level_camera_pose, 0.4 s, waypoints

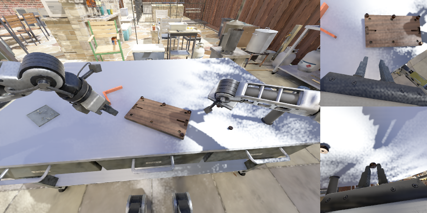R 312 387 404, 38 80 47, -73 -5 68, 19. L -187 296 278, 26 91 33, 79 0 -61, 33. Base. Head -2 45. Camera 448, 0 71 71, 100 0 0
R578597351538580547427495568019 L453574319526591533579500439033 B500500500 E500500

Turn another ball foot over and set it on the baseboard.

R562588348498591542438466571015 L454574320527590534580498440033
